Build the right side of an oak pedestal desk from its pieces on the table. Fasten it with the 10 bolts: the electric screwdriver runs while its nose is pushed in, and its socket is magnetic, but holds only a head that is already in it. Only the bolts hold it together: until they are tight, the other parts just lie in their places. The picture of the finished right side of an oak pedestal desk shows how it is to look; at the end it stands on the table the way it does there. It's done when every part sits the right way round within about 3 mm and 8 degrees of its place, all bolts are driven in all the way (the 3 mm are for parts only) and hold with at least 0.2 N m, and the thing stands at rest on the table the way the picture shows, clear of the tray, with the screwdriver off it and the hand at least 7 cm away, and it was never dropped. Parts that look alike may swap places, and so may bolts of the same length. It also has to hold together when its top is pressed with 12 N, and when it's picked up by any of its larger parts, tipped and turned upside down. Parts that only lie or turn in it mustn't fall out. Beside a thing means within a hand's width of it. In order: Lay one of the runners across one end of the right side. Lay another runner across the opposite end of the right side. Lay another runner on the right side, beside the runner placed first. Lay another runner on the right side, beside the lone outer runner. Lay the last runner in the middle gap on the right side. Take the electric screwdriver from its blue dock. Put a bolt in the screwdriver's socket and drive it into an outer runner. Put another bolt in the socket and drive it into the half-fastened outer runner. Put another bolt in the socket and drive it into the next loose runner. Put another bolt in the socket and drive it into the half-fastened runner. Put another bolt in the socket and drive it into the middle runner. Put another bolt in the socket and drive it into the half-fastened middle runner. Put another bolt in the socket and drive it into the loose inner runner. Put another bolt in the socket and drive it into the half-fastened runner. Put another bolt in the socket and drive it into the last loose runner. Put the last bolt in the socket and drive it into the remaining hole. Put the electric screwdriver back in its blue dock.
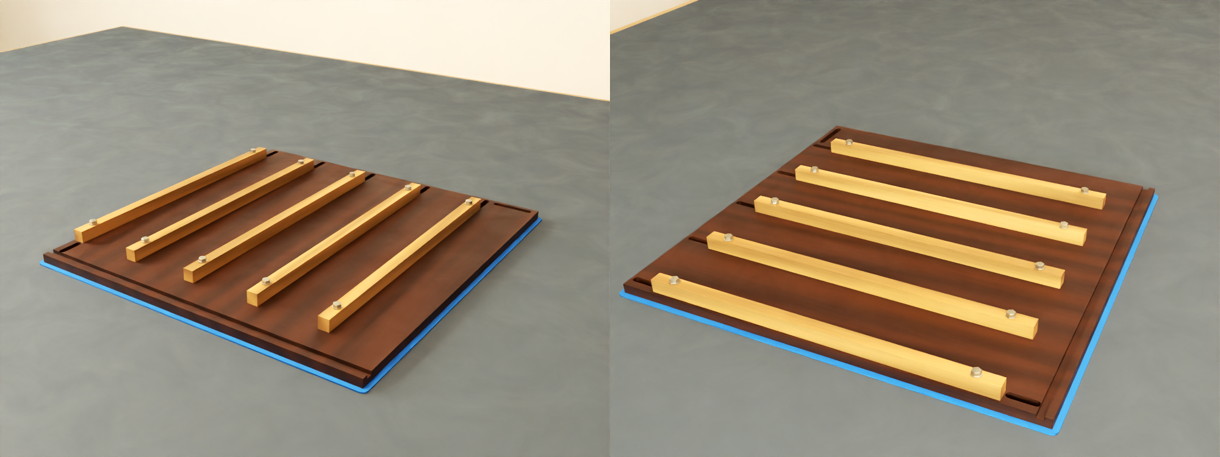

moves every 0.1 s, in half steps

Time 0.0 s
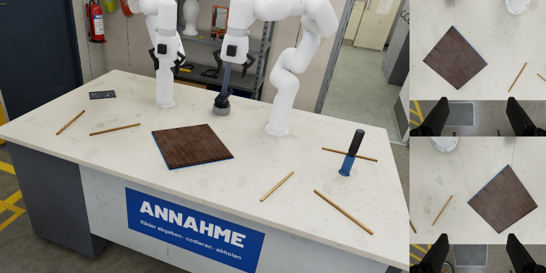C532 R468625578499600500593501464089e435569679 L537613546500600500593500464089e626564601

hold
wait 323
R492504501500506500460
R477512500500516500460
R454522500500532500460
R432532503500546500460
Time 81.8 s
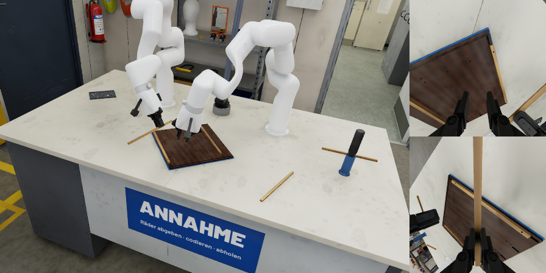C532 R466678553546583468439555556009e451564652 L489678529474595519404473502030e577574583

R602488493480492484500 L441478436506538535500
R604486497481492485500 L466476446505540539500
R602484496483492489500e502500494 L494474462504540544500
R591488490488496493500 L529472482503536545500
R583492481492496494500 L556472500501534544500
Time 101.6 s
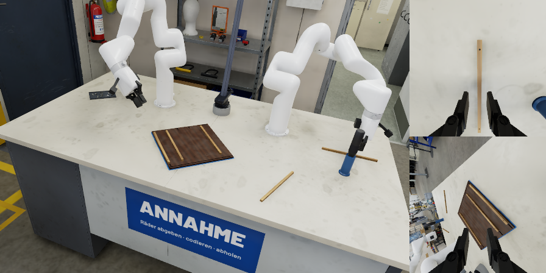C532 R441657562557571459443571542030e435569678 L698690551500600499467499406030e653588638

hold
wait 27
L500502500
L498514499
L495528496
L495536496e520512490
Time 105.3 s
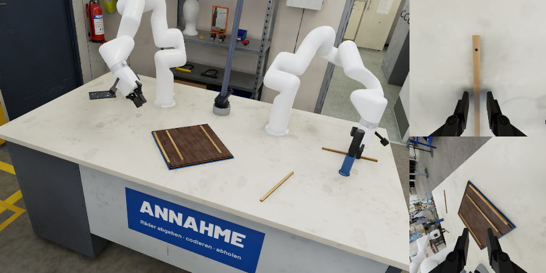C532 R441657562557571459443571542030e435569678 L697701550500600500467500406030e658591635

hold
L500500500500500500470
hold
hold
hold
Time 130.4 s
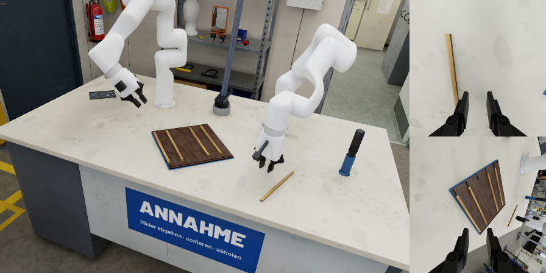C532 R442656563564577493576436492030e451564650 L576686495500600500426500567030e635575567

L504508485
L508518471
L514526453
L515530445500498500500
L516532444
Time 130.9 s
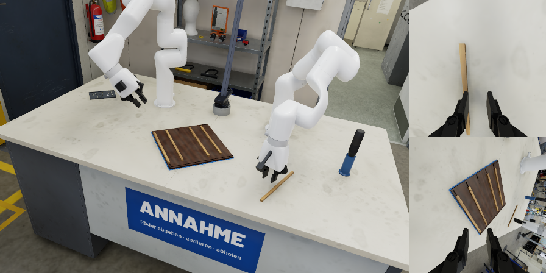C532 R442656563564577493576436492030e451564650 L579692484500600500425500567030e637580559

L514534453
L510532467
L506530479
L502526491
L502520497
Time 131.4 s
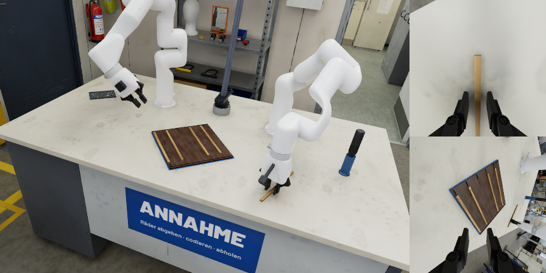C532 R442656563564577493576436492030e451564650 L581700478500600500425500567030e638588551

L500510500
hold
hold
L500500500500500500470
hold
hold
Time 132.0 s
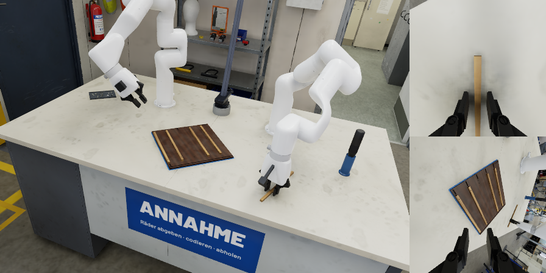C532 R442656563564577493576436492030e451564650 L581701478500600500425500567030e638588551

hold
hold
hold
hold
hold
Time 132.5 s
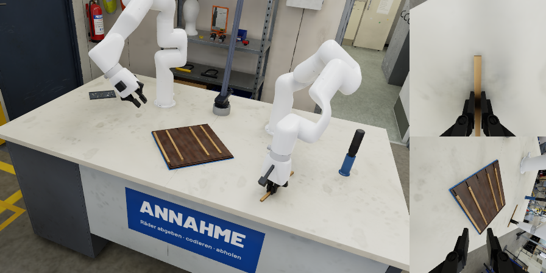C532 R442656563564577493576436492030e451564650 L581701478500600500425500567009e638588551

hold
hold
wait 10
L500486500
L500468500
R505502497494492501500 L495446496499502502500
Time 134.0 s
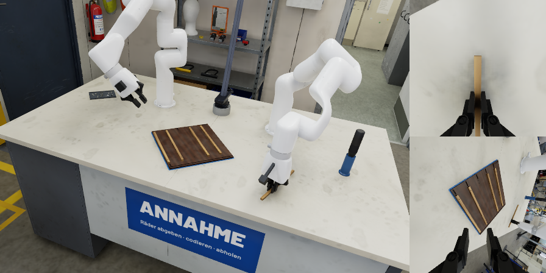C532 R442656563564577493576436492030e451564650 L581697478500600499425500567009e638587552

R511502493489482501500 L488438499500506503500
R520504485479468501500 L461444498498518506500
R526506480470456502500 L425462495494534511500
R534508476465448503500 L404482493492544514500
R537508473460444502500 L396488490488546516500
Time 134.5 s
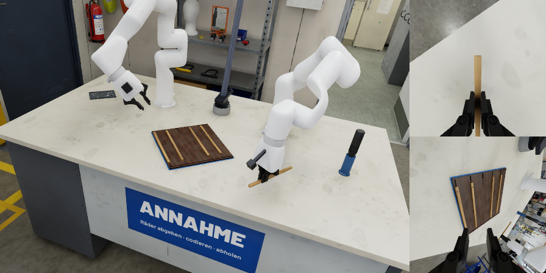C532 R446657559564576497575438523030e454565644 L570686477494600497439498579009e637586553

R539508472459440501500 L392490489486548515500e483526466
R538508474460442499500 L391490491485548516500
R535506472458442498500 L391492493483548515500
R534508473460442496500 L396496497482546514500
R535508472460442496500 L398492507479546514500
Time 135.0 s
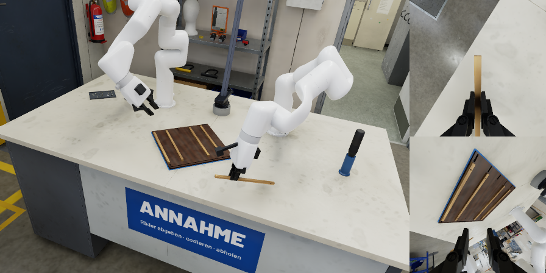C532 R456659552565576503546458578030e458567635 L541684475478597491478504598009e632594543

R538510471460440496500 L408488517477546513500
R538508471459440494500 L417486531476546511500
R537508473459442494500 L423486546476546511500
R532508472459444494500 L435490561474544510500
R541506471459442491500 L445492571473544509500
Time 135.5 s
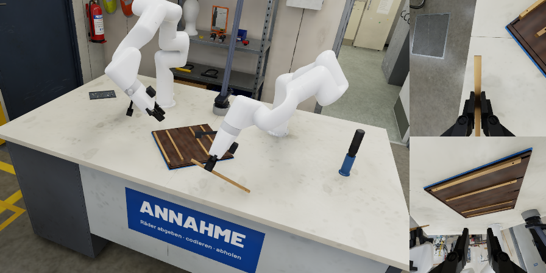C532 R467662544565576511488496599030e462571627 L517680485461590483523528593009e629597541

R537508473460444489500e516518467 L456490585471542508500e495472519
R536508470459442488500 L468490597471540508500
R538510471459442488500 L478490602474536507500
R535508472459444488500 L488492603475532506500
R537508473460444486500 L492490608476530504500
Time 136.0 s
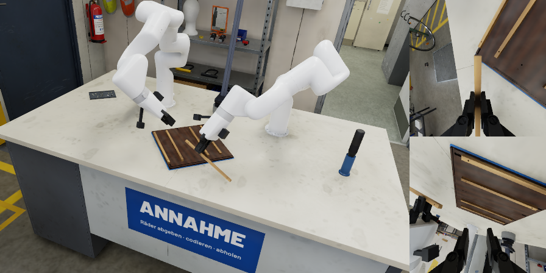C532 R475664537565574517445530578030e465576618 L509678507449583477548550573009e628587548

R539508472458442485500 L495492613476528504500
R534510473460444484500 L498494610476526504500
R534508473460444484500 L498494610476526501500
R534510473460444484500 L487494607474526500500
R537506473459446481500 L477492594476524501500
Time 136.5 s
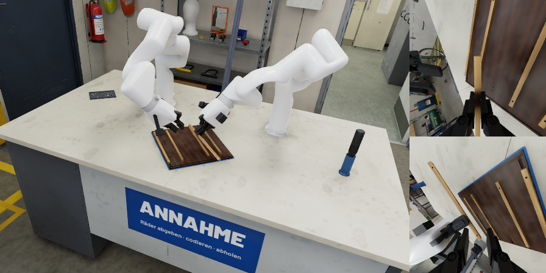C532 R485667529564572524424560525030e465582610 L508675537439575473561565545009e627579557

R533506475464450482500 L458494564480520502500
R530508478468456483500 L439494523486512502500
R524506483474468487500 L442496493
R514506488482478491500 L456498488
R511500493491488495500 L476498489
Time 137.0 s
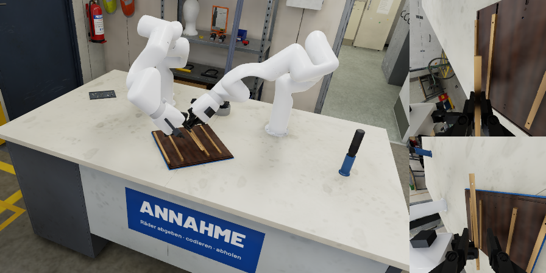C532 R493668523564571529434571474030e465588605 L494674546435571472565571529009e618581552

R502500497498496499500
hold
R500500500
hold
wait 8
R502502501
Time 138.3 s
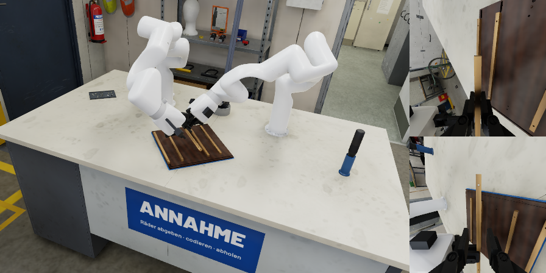C532 R493668523564571530435571472030e465588604 L494674545435571472565571529009e617582551

R508508503e512500501
R512516507
R517520508
R515520507
R516518505500498500500
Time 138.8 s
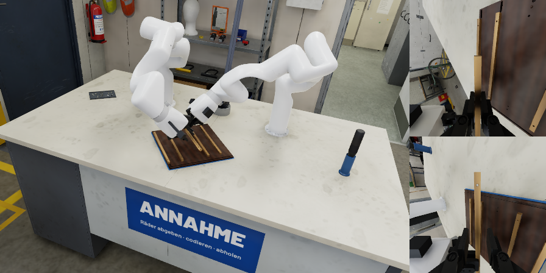C532 R497672524564571530435571472030e467589604 L494674545435571472565571529009e617582551

R510512503
R502506501
hold
hold
R500500500500500500470
hold
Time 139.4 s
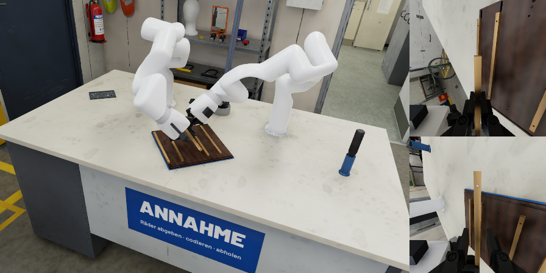C532 R498674525564571530435571472030e467589604 L494674545435571472565571529009e617582551

hold
hold
hold
hold
hold
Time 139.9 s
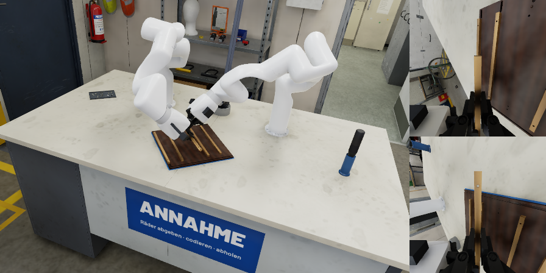C532 R498674525564571530435571472009e467589604 L494674545435571472565571529009e617582551

hold
hold
L500500500
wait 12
L500500500500500500521
hold
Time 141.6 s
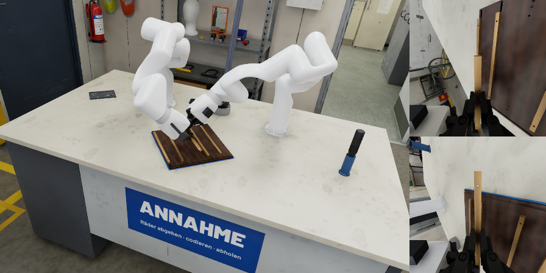C532 R498674525564571530435571472008e467589604 L493674545435571472565571529009e617582551

hold
hold
hold
hold
hold
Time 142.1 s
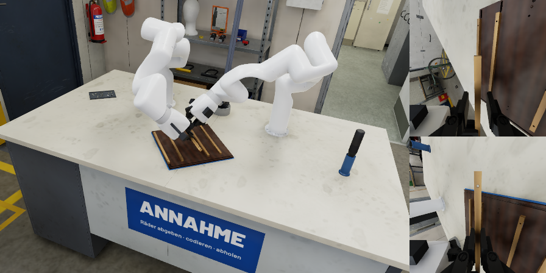C532 R498674525564571530435571472008e467589604 L493674545435571472565571529030e617582551

L508490503
L519476508
L536458513
L553444516503498500532
R501502506498500506500 L569440506512488501500
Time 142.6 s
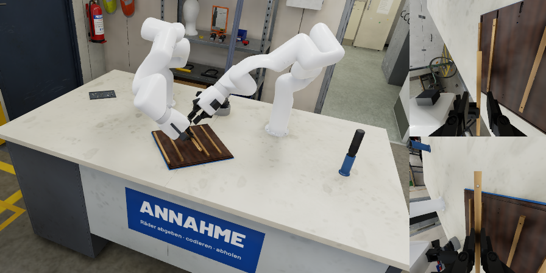C532 R498674525564571530435571472008e467589604 L501666548435571472564571530030e625575563

R501506511494502511500 L581448487524476501500e596490572
R502510520491502518500 L587454467533466503500
R498518529489502527500 L585458460538460504500e627554523
R500518536486500535500 L587458454540456504500
R502520540484500536500 L587460454540456501500
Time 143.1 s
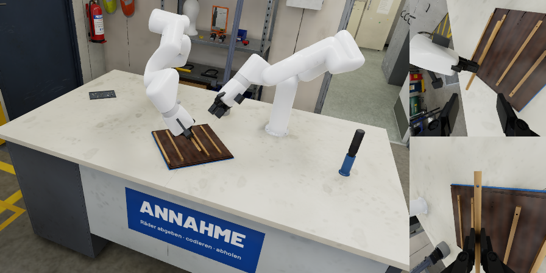C532 R498678532547585522421552466008e472581614 L525652539443578474544556570062e655582575

R500520538483502538500 L583462456537454501500e582564531
R499520540483502538500 L584460454537452501500
R502518540483502538500 L585458453537450501500
R498520539483502538500 L583462456537452498500
R497524536486502535500 L585464457535450497500e522516537
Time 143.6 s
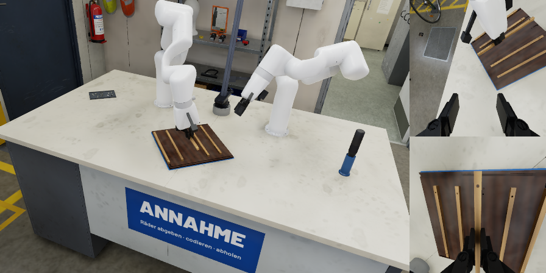C532 R498683541520598509410522463008e476572629 L545643528451584478510531595062e671595585

R498528534487502533500 L590460453534448499500
R497538526490502525500 L593464459532448497500
R501546518492500517500 L601468462531446496500e503496548
R498546509495500509500 L599478471531446496500
R498538503 L599482474528446497500
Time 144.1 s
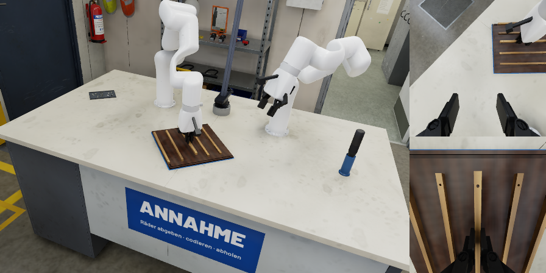C532 R497694547500600501407500463008e480572632 L573634518462591483459500591062e674596598

R499524502499500502500 L606486479527444495500e493488548
R499510502 L608494485528444494500
L612498486525444494500
L607502490523446493500e482486542
L610502492522444494500
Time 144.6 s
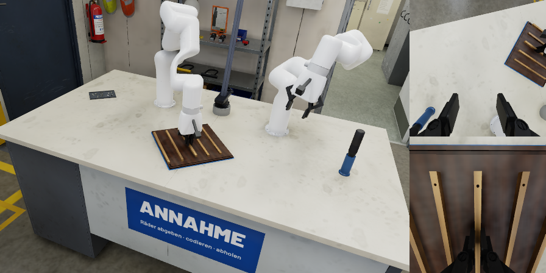C532 R497696547500600500407500463008e481573630 L599633514473595487423486562062e671593612

L606504497521446493500
L609504497519446492500e473480535
L605506499517448491500
L608506498515448491500e473480522
L605508499515448491500
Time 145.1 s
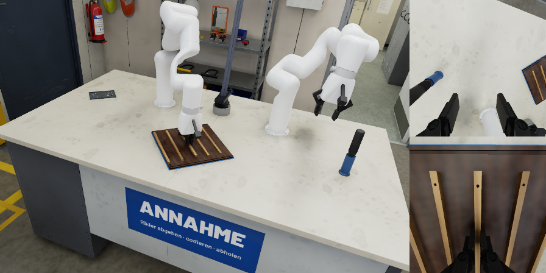C532 R497696547500600500407500463008e481573630 L630634514484598493402485510062e664588621

L604510503513448490500
L608512505510448490500e473480512
L609514509510448490500
L607514510510448490500
L596514507506452489500e477480497
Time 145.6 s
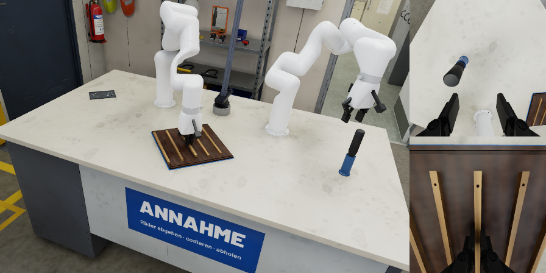C532 R497696547500600500407500463008e481573630 L659638516495600498408494462062e656582623

L586516507506458489500
L563512504503470492500
L537506501502480494500
L523504503501488496500
hold
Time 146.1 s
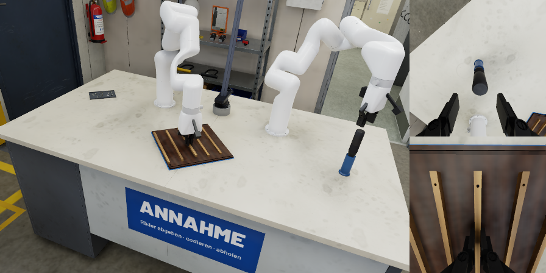C532 R497696547500600500407500463008e481573630 L671640517500600500418500442062e653579621

hold
hold
hold
hold
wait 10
R498502499502500501500
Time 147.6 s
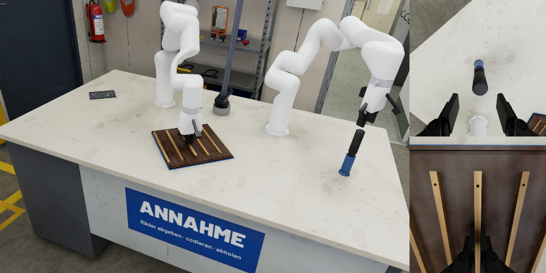C532 R497696547500600500407500463008e481573630 L671640517500600500418500443062e653579622

R497506498504500501500
R498508496
R500506497
R501506498
R500506500
